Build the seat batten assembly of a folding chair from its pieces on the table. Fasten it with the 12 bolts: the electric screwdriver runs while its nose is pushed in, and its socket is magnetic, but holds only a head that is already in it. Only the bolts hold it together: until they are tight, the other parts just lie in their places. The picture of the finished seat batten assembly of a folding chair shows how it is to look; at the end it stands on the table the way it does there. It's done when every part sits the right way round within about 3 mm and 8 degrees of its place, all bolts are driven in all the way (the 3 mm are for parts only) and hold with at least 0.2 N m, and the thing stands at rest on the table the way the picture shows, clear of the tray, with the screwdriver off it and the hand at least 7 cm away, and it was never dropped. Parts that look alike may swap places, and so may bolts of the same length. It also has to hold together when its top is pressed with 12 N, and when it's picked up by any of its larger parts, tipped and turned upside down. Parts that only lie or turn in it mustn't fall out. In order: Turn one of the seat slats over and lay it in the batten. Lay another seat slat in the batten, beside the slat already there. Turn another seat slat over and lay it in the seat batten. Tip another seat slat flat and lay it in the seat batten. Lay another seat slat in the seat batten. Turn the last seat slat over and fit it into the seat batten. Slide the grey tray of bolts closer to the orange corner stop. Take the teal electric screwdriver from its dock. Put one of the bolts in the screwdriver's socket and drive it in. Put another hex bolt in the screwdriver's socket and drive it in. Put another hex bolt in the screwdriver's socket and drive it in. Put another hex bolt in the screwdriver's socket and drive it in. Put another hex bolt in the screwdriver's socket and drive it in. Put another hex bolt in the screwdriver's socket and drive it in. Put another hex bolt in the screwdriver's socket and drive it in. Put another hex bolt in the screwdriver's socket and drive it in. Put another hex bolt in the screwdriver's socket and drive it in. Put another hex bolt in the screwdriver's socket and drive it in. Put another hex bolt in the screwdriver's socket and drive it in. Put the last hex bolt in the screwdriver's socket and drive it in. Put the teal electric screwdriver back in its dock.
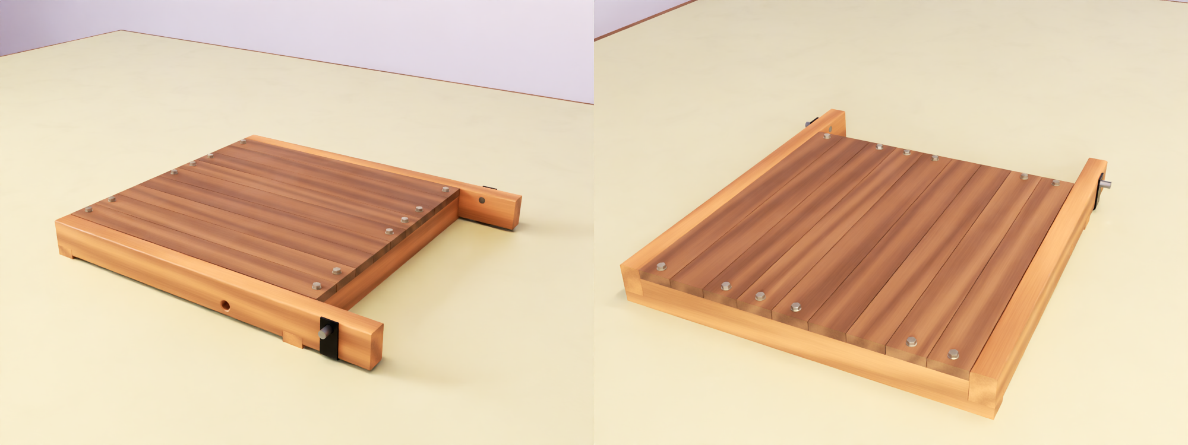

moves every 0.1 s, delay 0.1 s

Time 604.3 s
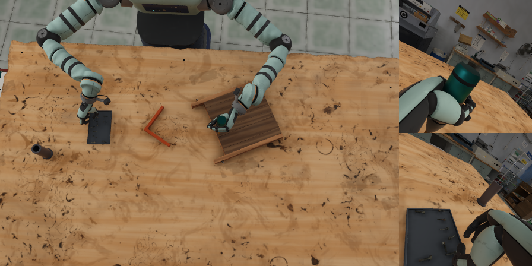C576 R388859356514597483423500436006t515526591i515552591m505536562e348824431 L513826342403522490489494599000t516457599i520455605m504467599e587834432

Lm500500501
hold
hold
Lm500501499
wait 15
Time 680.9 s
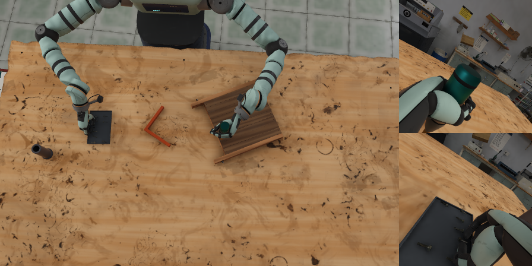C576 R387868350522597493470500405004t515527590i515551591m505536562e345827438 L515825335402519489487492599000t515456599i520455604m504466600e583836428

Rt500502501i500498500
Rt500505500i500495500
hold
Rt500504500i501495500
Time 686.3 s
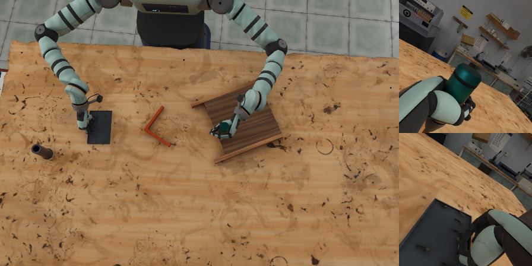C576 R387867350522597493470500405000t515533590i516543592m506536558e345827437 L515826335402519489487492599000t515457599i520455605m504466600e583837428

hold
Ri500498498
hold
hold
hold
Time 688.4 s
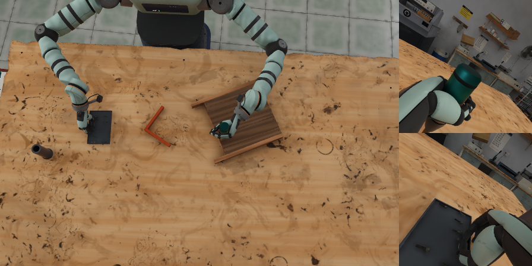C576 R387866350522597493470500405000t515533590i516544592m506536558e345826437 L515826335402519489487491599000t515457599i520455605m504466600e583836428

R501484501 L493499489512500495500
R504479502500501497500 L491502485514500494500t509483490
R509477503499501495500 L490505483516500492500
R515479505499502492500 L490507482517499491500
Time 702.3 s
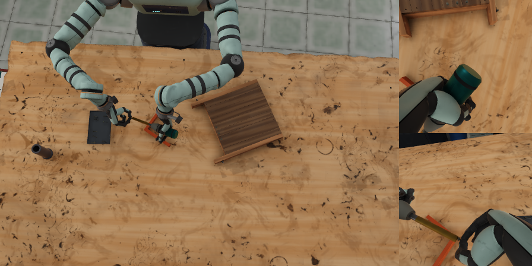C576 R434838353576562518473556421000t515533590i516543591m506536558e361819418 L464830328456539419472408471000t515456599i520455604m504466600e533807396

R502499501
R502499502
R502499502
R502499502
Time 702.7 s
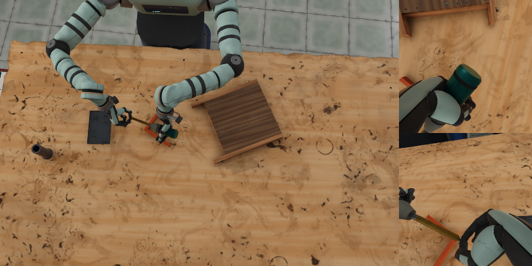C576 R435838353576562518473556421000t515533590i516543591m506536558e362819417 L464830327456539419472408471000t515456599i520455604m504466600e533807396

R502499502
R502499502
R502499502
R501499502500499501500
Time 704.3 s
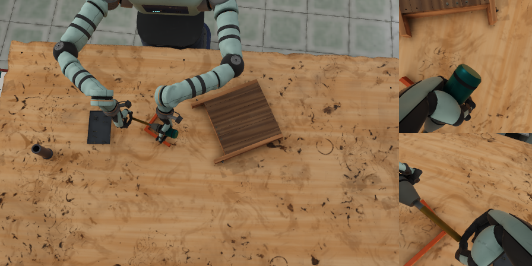C576 R434837352547579539473555421000t515533590i516544592m506536558e375808409 L464830328456539419472408471000t514456599i520456604m504466600e533807396

R501497501500498502500
hold
hold
R500498502500501499500
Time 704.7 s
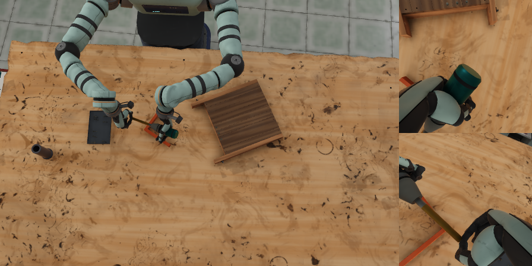C576 R434837352544580540474554420000t514533590i516544592m506536558e376808408 L464830328456539419472408471000t515456599i520456604m504466600e533807396

R499499503499504496500
R497500504497506492500
R493502505497507490500
R490502506497506490500
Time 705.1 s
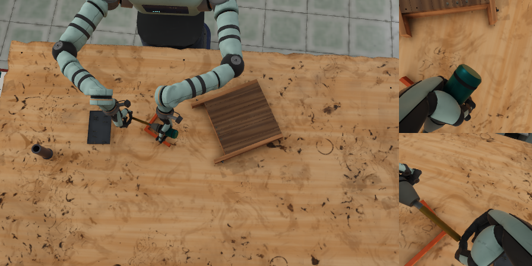C576 R433838353555576534473555421000t515533590i516544592m506536558e370811412 L464830328456539419472408471000t514456599i520456604m504466600e533808396

R490502506498505492500
R492501505499504495500
R497500503499502497500
R500499502
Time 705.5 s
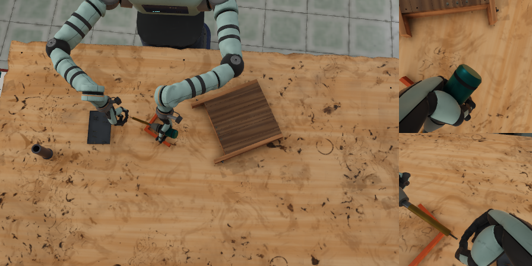C576 R430839354563572528473555421000t515534590i516543591m506536558e363814416 L464830328456539419472408471000t514456599i520456604m504466600e533807396

hold
hold
hold
hold
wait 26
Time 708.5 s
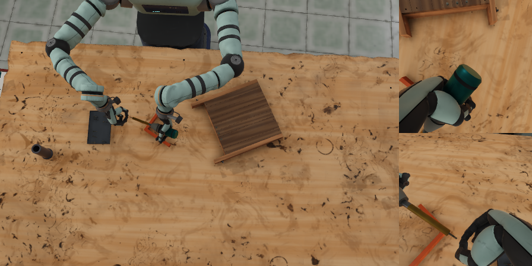C576 R430839354563572529473555421000t515534590i516543591m506536558e363815416 L464830328456539419472408471000t514456599i520456604m504466600e533807396

hold
hold
hold
hold
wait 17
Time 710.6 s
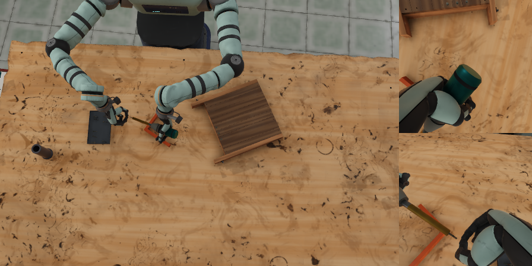C576 R430839354563572529473555421000t515534590i516543591m506536558e363815416 L464830328456539419472408471000t514456599i520456604m504466600e533807396

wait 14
Lm500502498
hold
Lm500502499
Lm500501500
hold
Lm500502499
hold
R498499503 L504497500500500500500
R493500505 L509496498
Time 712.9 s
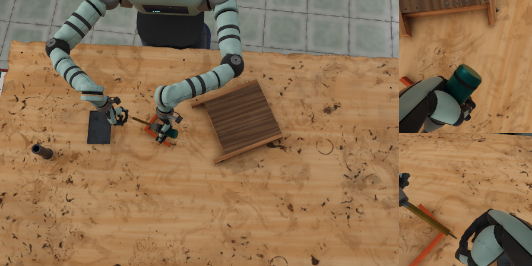C576 R430839354563572529473555421000t515534590i516543591m506536558e363815416 L464830327456539419472408471000t514456599i520456604m504466599e533807396

R487502507499499501500 L516494495499502499500
R482504508498498503500 L524493491497504498500
R479507508497497505500t500501500i500500499 L532493488494506498500
R478509507495496508500t500498500i500503500m500500502 L539492485492508497500
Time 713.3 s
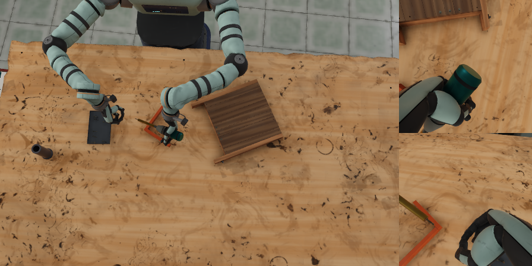C576 R423842357561574528473552419000t515534590i516543591m506536558e357815421 L472829324453537420469408476000t514456599i520456604m504466599e541808398

R478510504492494511500t500496501i499507501m500500504 L542492484490510496500
R480510501491492512500t500495501i499507501 L542492484489512495500
R482511500490492513500 L543493484489512495500
R483511500490492514500t500498500 L543493483489512495500
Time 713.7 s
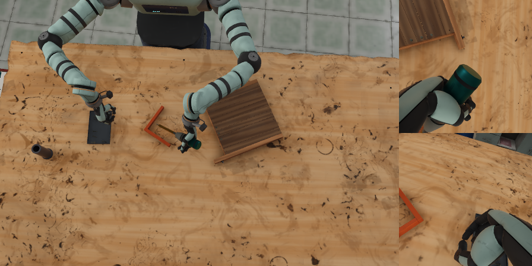C576 R413847358545586524474538411000t515530591i515549592m506536562e353817425 L490826316442528423461408496000t514456599i520456604m504466599e554810402

R484510500490492514500 L543493483488512495500
R484511500490492513500 L544492483488512495500
R484510501490492513500 L544493483489512495500
R484510501490492513500 L544493484489512495500
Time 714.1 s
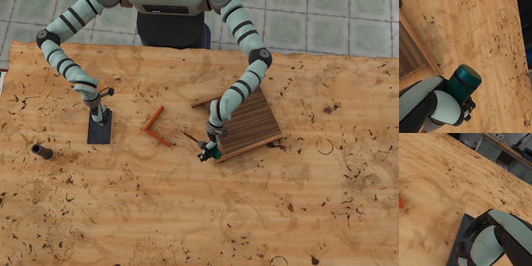C576 R405853357524596513480518404002t515529590i515551592m506536562e350819429 L509823307430520431455413520000t514456599i520456604m504466599e563812406

R485510501491493512500 L544492484488512495500
R487508501492494510500 L544493484488512495500
R491505501494495508500 L540496485489511496500
R494503501496497505500 L534500486491510496500
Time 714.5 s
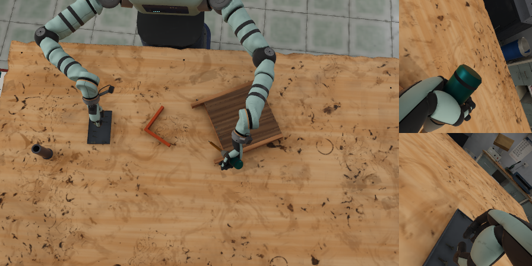C576 R398858356506600502489503401002t515529590i515551592m506536562e347821432 L528821300419514443455422543000t514456599i520456604m504466599e564814407

R496501501498499502500 L525504490493507497500
L514508495496504498500
L507509498498502499500
L502507501
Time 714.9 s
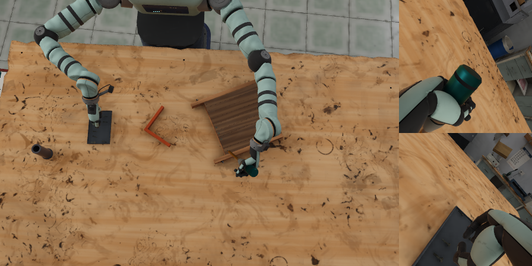C576 R396859356502600500490500400002t515529590i515551592m506536562e347821433 L538825295414512450458428554000t514456599i520456604m504466599e558815404

L499504502
L499501502
L499499503500500499500
hold
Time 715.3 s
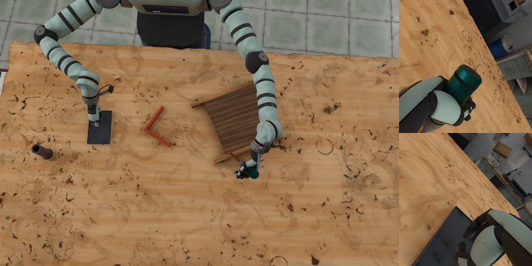C576 R396859356502600500490500400002t515529590i515551592m506536562e347821433 L538827294414512450458428555000t514456599i520456604m504466599e558815403

Lm500501499
hold
hold
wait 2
Lm500501500
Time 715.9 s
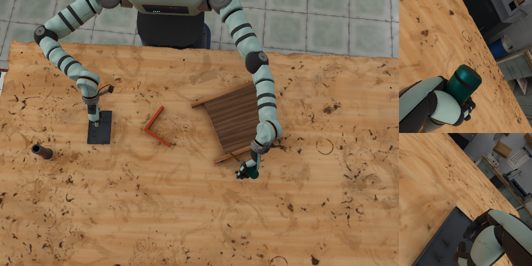C576 R396859356502600500490500400002t515529590i515551592m506536562e347821433 L538827294414513450458428555000t514456599i520456604m504466600e558815403

hold
hold
Lm500502499
hold
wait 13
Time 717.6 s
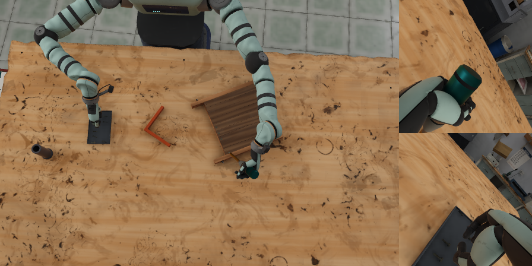C576 R396859356502600500490500400002t515529590i515551592m506536562e347821433 L538827294414513450458428555000t514456599i520456604m504466600e558815403

hold
hold
hold
hold
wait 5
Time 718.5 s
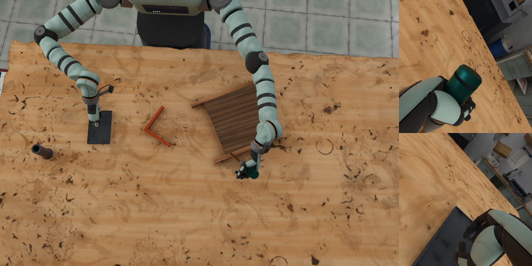C576 R396859356502600500490500400002t515529590i515551592m506536562e347821433 L538827294414513450458428555000t514456599i520456604m504466600e558815403

hold
hold
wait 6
R502502501 L498498504
R505507501 L496499505
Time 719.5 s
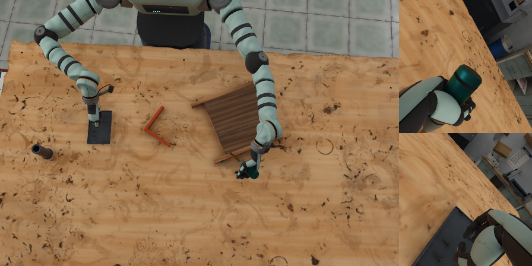C576 R397860356502600500490500400002t515529590i515551592m506536562e347822433 L538827295414513450458428555000t514456599i520456604m504466600e558816404

R507511500 L496501505
R508514500 L495502506
R506513501 L495502506
R502509501 L497501505
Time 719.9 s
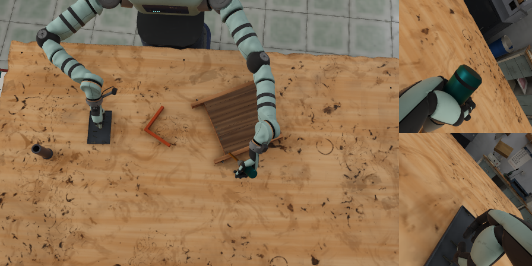C576 R400866355502600500490500400002t515529590i515551592m506536562e349826431 L536829296414513450457428555000t514456599i520456604m504466600e560818405

R500506501 L498500505
R500503502 L498500505
R500501502t500505500i501495500 L498500505
hold
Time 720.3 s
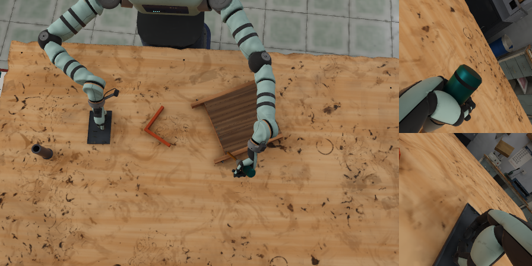C576 R400868356502600500490500400002t515529591i515550592m506536562e349827432 L536830296414513450457428555000t514456599i520456604m504466600e562819406

Rt500505500i501495500 L499499503
Rt500504500i500495500
Rt500503500
Rt500500499i500499499
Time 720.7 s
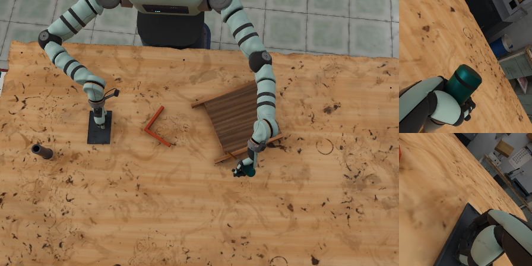C576 R400868355502600500490500400000t515534591i516545592m506536562e349827432 L536830297414513450457428555000t514456599i520456604m504466600e562819406

R500499501m500500498
R499498501
Rt500502499i500498500m500500498
Rm500500498
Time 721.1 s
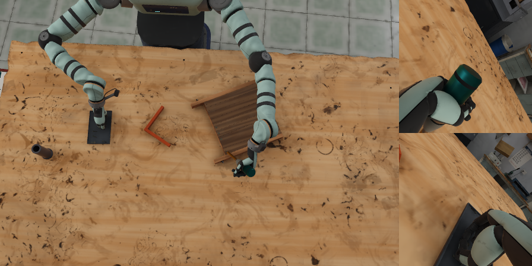C576 R400868355502600500490500400000t515533590i516545591m506536560e349827432 L536830296414513450457428555000t514456599i520456604m504466600e562819406

hold
R500497502 L499499503
Ri500499499
R500498501
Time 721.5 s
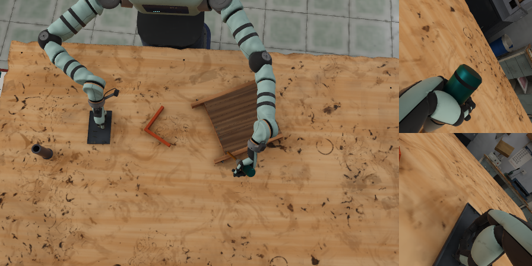C576 R400868356502600500490500400000t514533590i516544592m506536559e349827432 L536830297414513450457428555000t514456599i520456604m504466600e562819406

hold
hold
hold
hold
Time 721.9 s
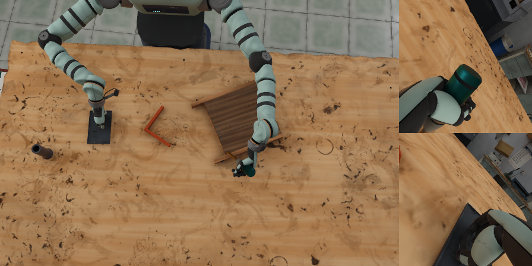C576 R400868356502600500490500400000t514533590i516544592m506536559e349827432 L536830297414513450457428555000t514456599i520456604m504466600e562819406

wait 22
Ri500498499
hold
hold
Rt500501500
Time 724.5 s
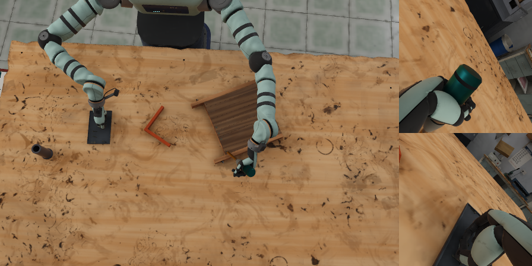C576 R400868356502600500490500400000t514533590i516544592m506536559e349827432 L536830297414513450457428555000t514456599i520456604m504466600e562819406

hold
hold
hold
hold
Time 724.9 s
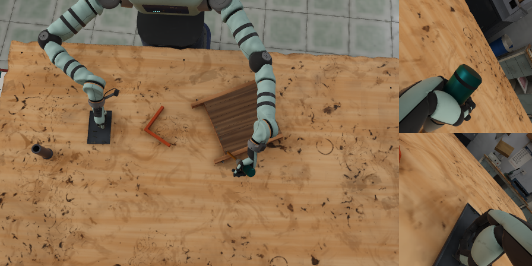C576 R400868356502600500490500400000t514533591i516544592m506536559e349827432 L536830297414513450457428555000t514456599i520456604m504466600e562819406

hold
hold
hold
hold
hold
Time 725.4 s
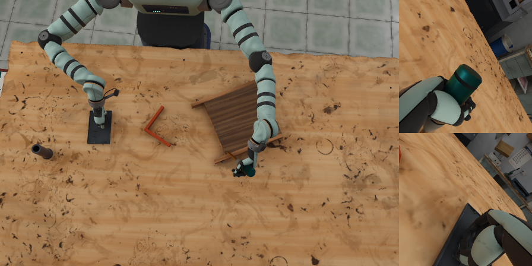C576 R400868356502600500490500400000t514533591i516544592m506536559e349827432 L536830297414513450457428555000t514456599i520456604m504466600e562819406

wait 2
L497497504498500499500
L495494508495500496500
L493491512491499494500
L490488515488499492500
